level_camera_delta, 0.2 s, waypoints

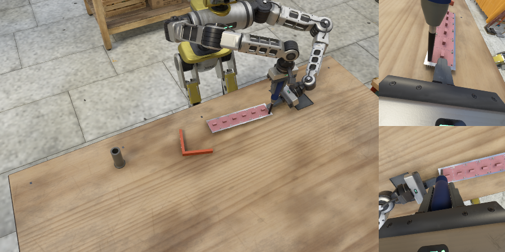R 382 943 906, 0 100 0, -94 0 -35, 32. L 387 1091 936, -83 46 -31, -36 0 93, 0. Base. Camera 1876, 0 80 60, 100 0 0

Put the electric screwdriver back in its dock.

R500480500500500500468 L500502500500500500500 B500500501
